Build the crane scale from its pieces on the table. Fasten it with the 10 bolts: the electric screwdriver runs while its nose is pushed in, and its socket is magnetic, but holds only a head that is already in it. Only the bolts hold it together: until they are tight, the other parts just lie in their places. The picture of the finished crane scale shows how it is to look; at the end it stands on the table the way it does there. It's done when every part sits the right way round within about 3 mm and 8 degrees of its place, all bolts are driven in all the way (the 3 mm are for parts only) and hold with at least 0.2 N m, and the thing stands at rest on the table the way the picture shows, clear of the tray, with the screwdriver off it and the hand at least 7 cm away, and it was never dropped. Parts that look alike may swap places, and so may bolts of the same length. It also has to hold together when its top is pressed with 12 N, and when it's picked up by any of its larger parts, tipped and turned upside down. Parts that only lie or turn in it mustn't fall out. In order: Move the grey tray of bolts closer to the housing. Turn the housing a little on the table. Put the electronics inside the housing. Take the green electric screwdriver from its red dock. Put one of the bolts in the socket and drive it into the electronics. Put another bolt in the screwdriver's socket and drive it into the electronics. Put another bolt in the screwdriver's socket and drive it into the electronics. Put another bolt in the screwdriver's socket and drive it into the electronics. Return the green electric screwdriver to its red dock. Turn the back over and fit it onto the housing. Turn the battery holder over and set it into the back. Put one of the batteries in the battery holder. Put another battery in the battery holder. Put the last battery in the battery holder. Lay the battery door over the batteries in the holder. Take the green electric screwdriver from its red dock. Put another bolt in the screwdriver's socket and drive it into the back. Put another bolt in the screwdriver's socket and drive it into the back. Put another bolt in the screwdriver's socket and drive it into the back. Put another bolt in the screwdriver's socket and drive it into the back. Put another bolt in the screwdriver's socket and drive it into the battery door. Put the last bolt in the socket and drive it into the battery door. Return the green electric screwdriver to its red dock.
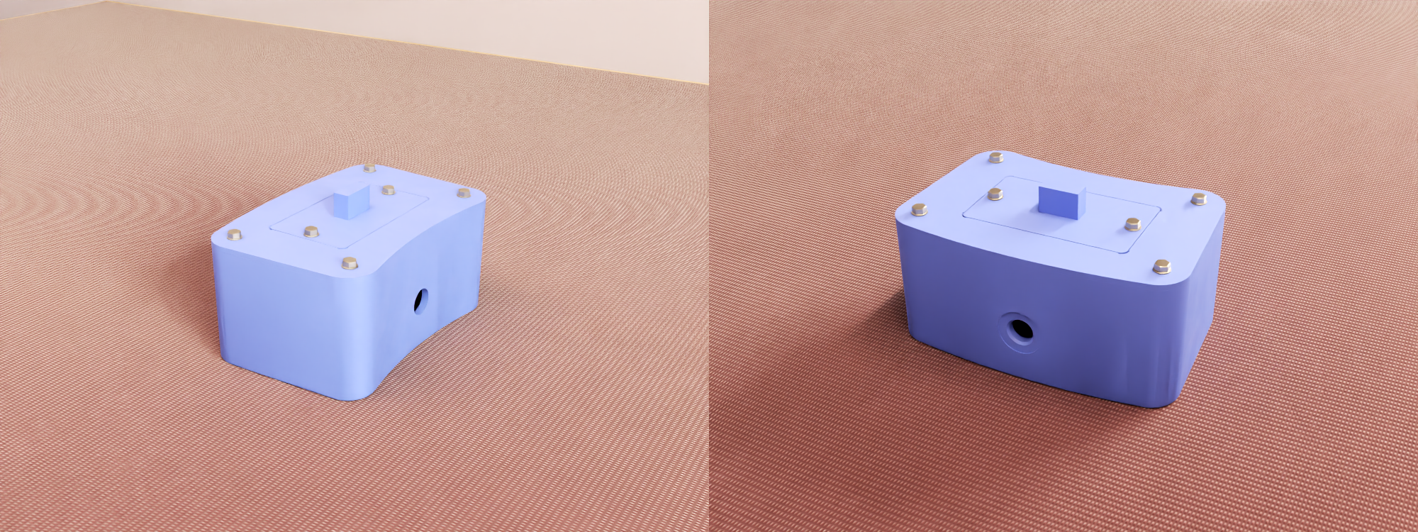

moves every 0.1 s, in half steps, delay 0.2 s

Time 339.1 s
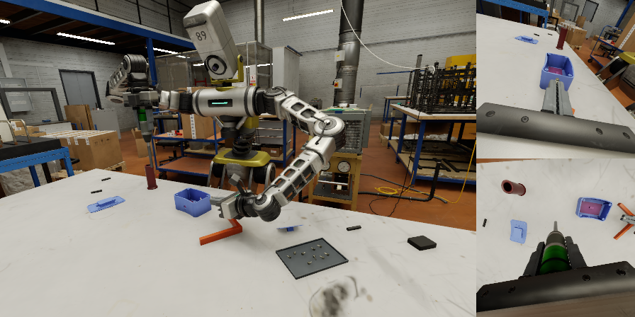C516 R420524450500600501597500477034e374488502 L479581418426521564565499576002e571529414

hold
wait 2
R500500500500498500500
R506500487500478500500
R516498472500454500500
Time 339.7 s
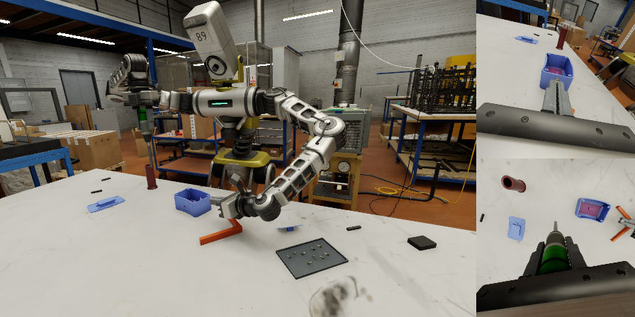C516 R420524450500600500598500478034e374488502 L479581418426521563565499576002e571529414

R523498464500440500500e517482467
R525498464500436500500
R529498466498436499500e521490466
R532502469500434500500
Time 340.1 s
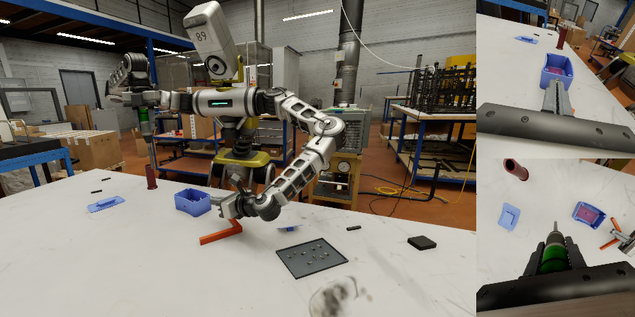C516 R423524444500600501599500512034e377486495 L479581418426521563565499576002e570529414

R533502473500434500500
R536504476500436500500
R539506478498436499500
R542506481498434499500
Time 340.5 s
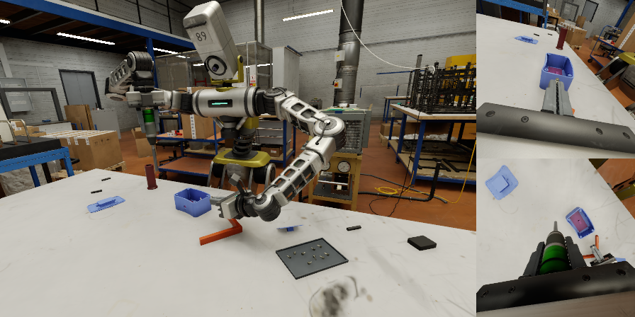C516 R430525438500600501582500557034e382487487 L479581418426521564565499576002e571529414

R541504482500434500500
R540506484500436500500e526492472
R541506482500436500500e527480478
R543506484500434500500
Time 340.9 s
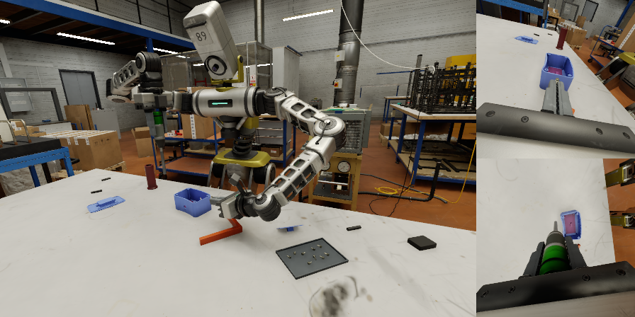C516 R439527434500600500546500589034e387488480 L479581418426521563565499576002e571529414

R543506484500434500500
R542508481498436499500
R540508481498436499500
R540506481500434500500
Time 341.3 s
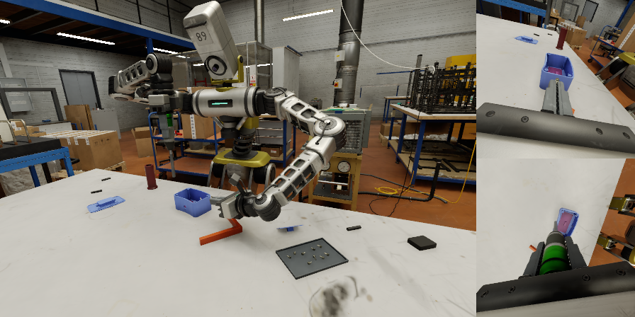C516 R448529430499600500499500600034e394488474 L479581418426521564565499576002e571529414

R541506482500434500500
R541508482500436500500e535502474
R541508482500436500500
R543508484500434500500
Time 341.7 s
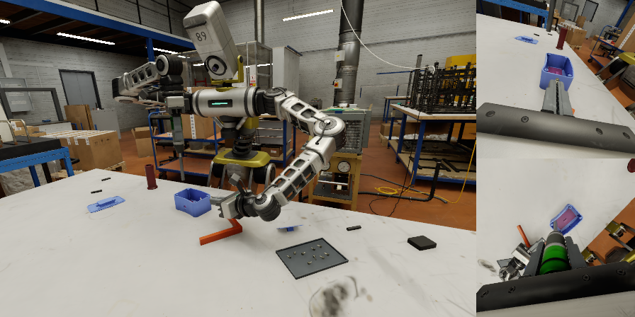C516 R457531426500600500453500588034e401489468 L479581418426521564565499576002e571529414

R545510484500434500500
R543510484498434499500
R543508484498436499500
R543508484500436500500
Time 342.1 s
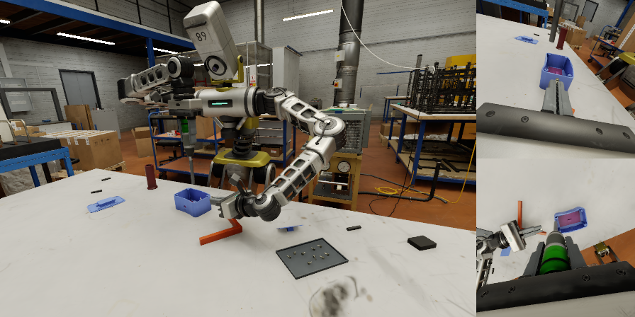C516 R466533422500600500417500556034e409491462 L479581418426521564565499576002e571529414

R541506482500436500500
R540506484500438500500
R532504488498450499500
R521502491498466499500
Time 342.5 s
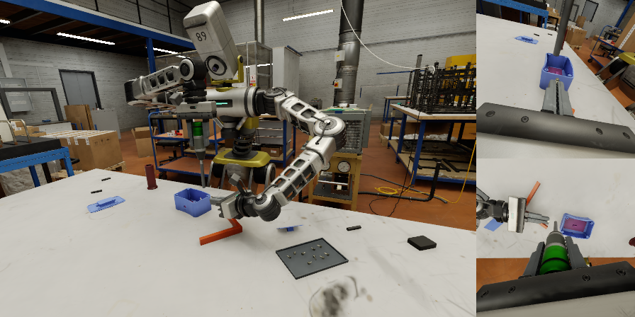C516 R475535418500600500401500512034e417493459 L479581418426521564565499576002e571529414

R510500495500484500500
hold
hold
hold
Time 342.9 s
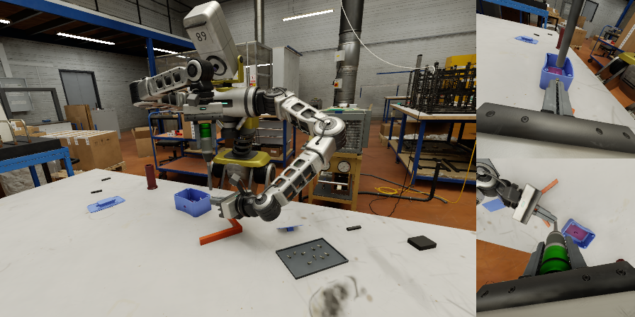C516 R479536417500600500400500490034e420493457 L479581418426521564565499576002e571529414

hold
hold
R500498500500498500500
hold
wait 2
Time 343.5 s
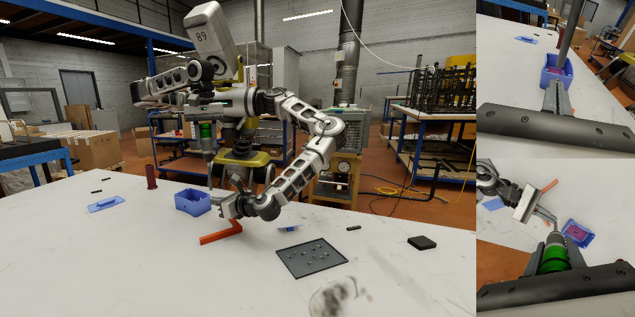C516 R479536417500600500401500490034e420493457 L479581418426521564565499576002e571529414

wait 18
R500500500
R500506503
R502512504
R502518504
R500520503
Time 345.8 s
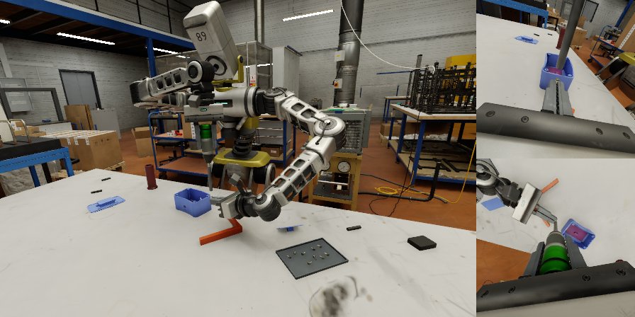C516 R479537417500600500401500490034e420494457 L479581418426521564565499576002e571529414

R499514502
R499506502
R500502500
hold
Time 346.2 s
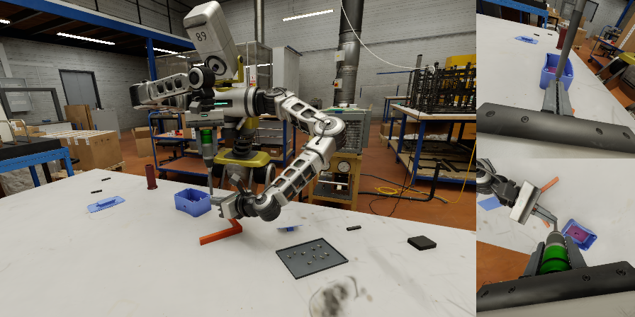C516 R479541418500600500401500490034e419496457 L479581418426521564565499576002e571529414

hold
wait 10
R502504501
R502508501500504500500
R499506502500518500500
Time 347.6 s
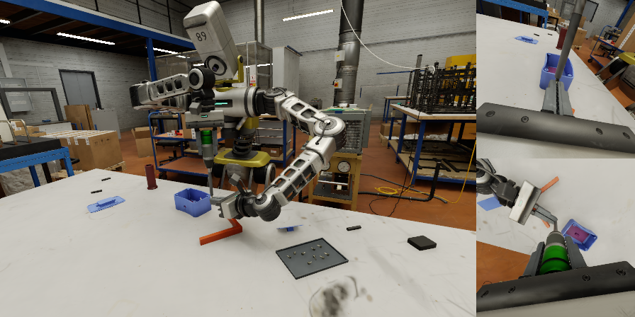C516 R479541417500600500401500490034e419496457 L479581418426521564565499576002e571529414

R499500502500532500500
R499500502500540500500
R500500500500540500500
R500498500500540500500
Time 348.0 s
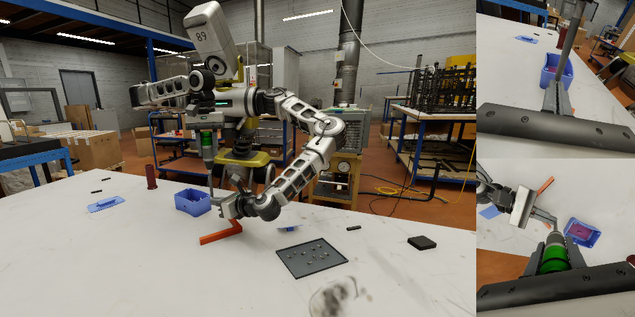C516 R479542418500600500400500510034e419496457 L479581418426521563565499576002e571529414

R500498500500540500500
R500500500499538502500
R500500500500538500500
R500498500500538500500
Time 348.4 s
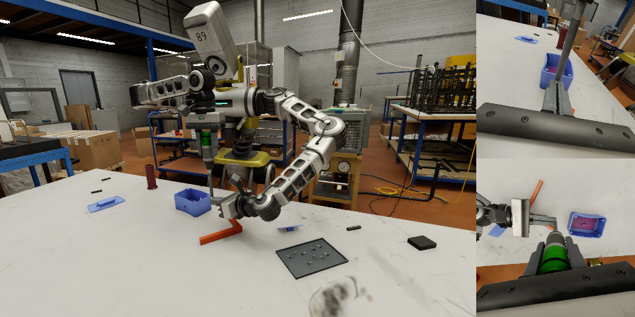C516 R479542418500600500408500538034e419496457 L479581418426521563565499576002e571529414

R501498498500540500500
R503498500500540500500
R502498501500538500500
R499498502498538499500
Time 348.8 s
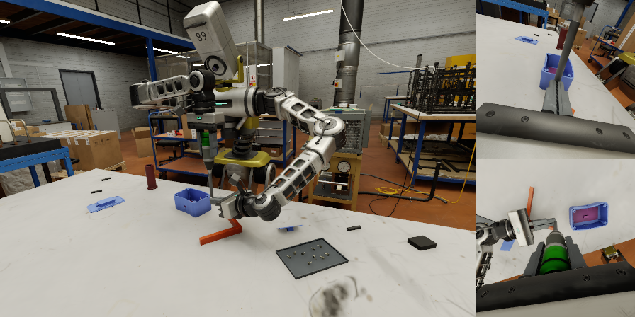C516 R479542418500600500423500564034e419495457 L479581418426521564565499576001e571529414

R499498502498540499500
R500498500500540500500
R501498498500534500500
R500500500500512500500
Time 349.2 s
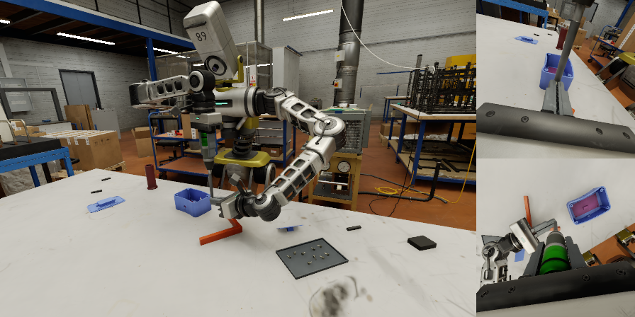C516 R479542418500600500444500583034e419495458 L479581418426521564565499576001e571529414

R500502500500492500500
hold
hold
hold
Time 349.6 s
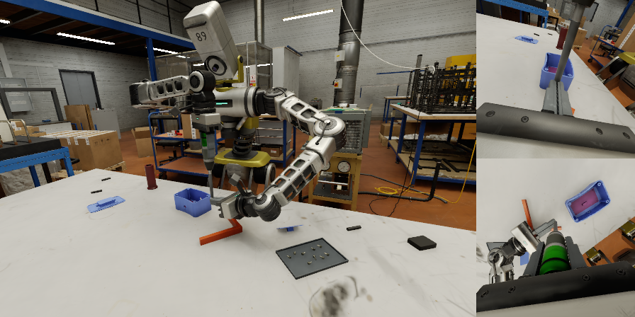C516 R479543418500600500446500584034e419495458 L479581418426521563565499576001e571529414

hold
R500500500
hold
L500500500500500500540
L500500500500500500540
L500498500500500500540
L500500500500500500540
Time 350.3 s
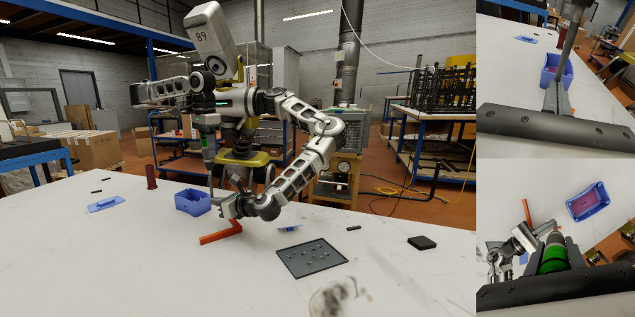C516 R479543418500600500446500584034e419495457 L479581418426521563565499576031e571529414

L502500501500500500540
L502500501500500500540
L500500500500500500540
L500502500500500500540
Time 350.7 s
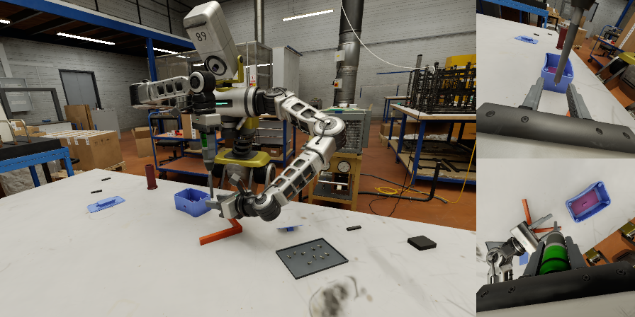C516 R479543418500600500446500584034e419495458 L479581418426521564565499576041e571529414

L500500500500500500540
L500500500500500500538
hold
hold
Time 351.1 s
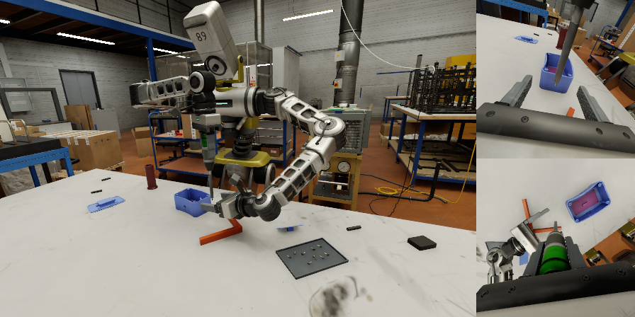C516 R479543418500600500446500584034e419495458 L479581418426521564565499576100e571529414

hold
R500494500
R499486502500498500500
R495478503500494500500 L497500503498500499500
R489476507500490500500 L494502508497502497500
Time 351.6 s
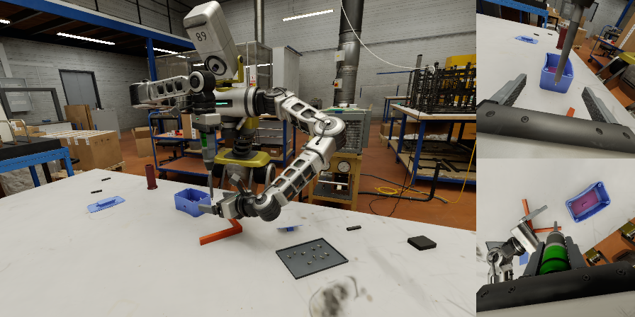C516 R479542418500600500446500584034e419495458 L479581418426521564565499576100e571529414

R477484512500478500500 L482510519491506492500
R462498520500464500500 L464520533485510484490
R450514528500452500500 L454524542481512482500
R446522533500446500500 L453526546481510482500e456482481
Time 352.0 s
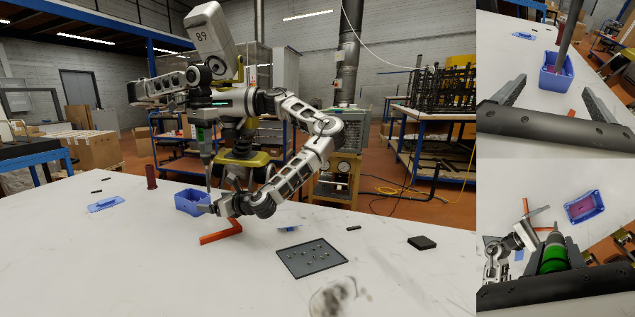C516 R474539420500600500433500574034e414494460 L475583422430529565568500573090e568528413

R454522529502452501500 L459524542488506487500
R465518523502464501500 L469518534494504492500
R480510512500478500500 L481516523
R490502505500490500500 L487510512
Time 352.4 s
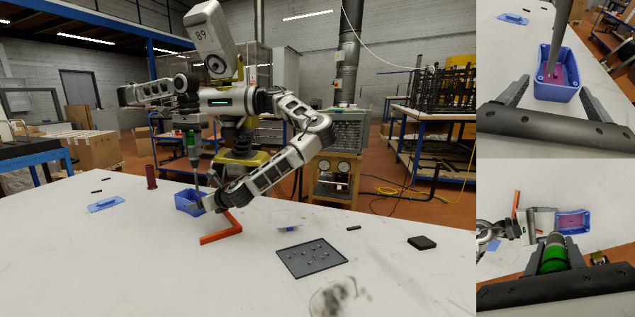C516 R464544426500600500412500547034e403497464 L466588431437542565572500569090e560527410

L495506506
L499502502499500502460
L500500500500500500460
L500500500500500500490
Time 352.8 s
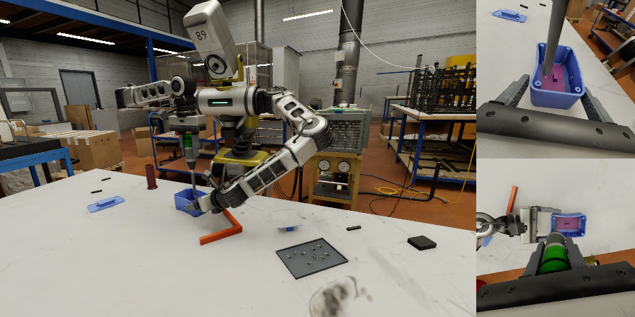C516 R463545427500600500410500543034e402498465 L464590432437543565572500569081e558528410

L500500500500500500490
L500500500500500500490
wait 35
R500502500
R498508499 L502502501
R498520499 L502504501
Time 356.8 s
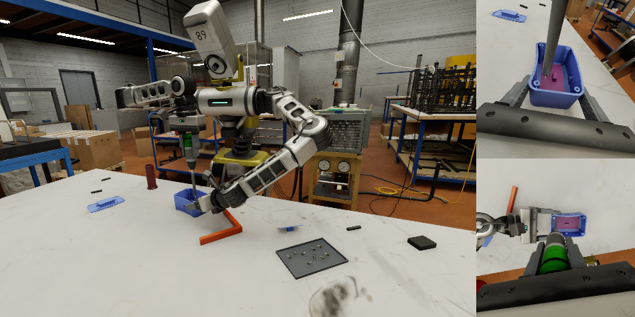C516 R463545427500600500410500543034e402498465 L464590432438543565572500569081e558528410

R498528499 L502506501
R500536500
R500538500 L500506503
R500534500
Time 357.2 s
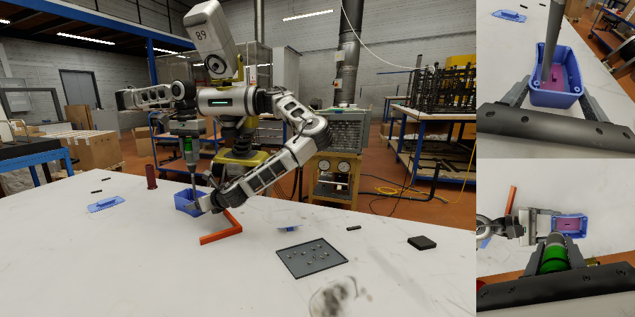C516 R463550427500600500410500543034e402501465 L464590432437542565572500569081e558528410

R499524502
R499514502
R500506500
hold
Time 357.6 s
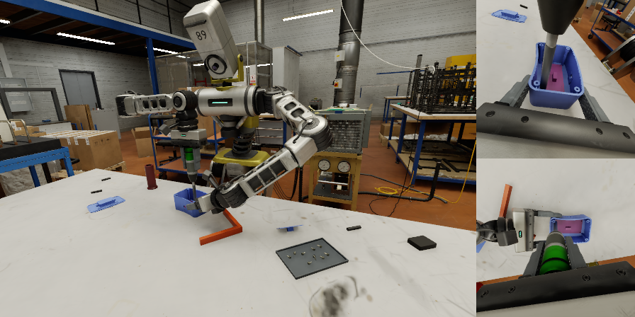C516 R463556427500600500410500543034e401504465 L464590432437543565572500569081e558528410

hold
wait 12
R498500499
R498504499
R500506500
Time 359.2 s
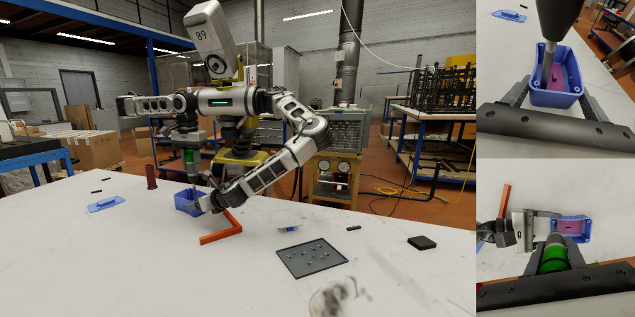C516 R463557427500600500410500543034e402504465 L464590432437543565572500569081e558528410

R500504500
R500504500
R500504500
R500504500
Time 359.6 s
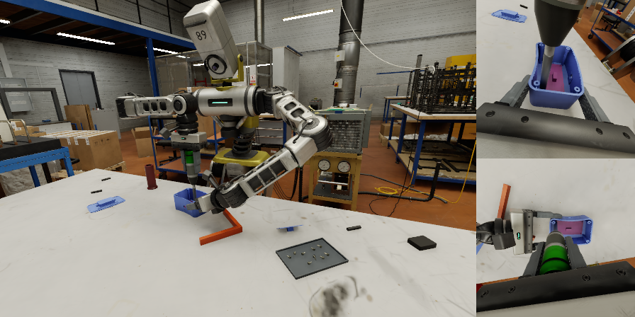C516 R463558427500600500410500543034e402505465 L464590432437543565572500569081e558528410

R500504500
R500504500
R500504500
R500506500
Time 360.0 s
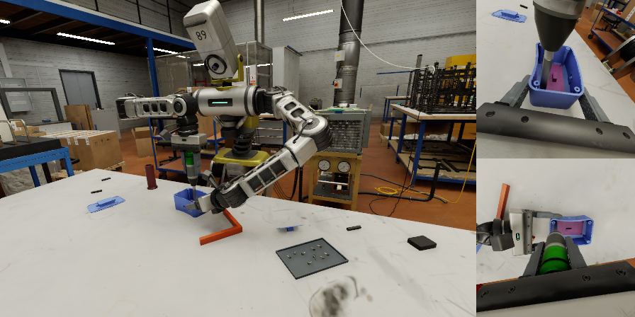C516 R463559427500600500410500543034e402505465 L464590432437543565572500569081e558528410

R500508500
hold
R498506499
R498506499
R498508499
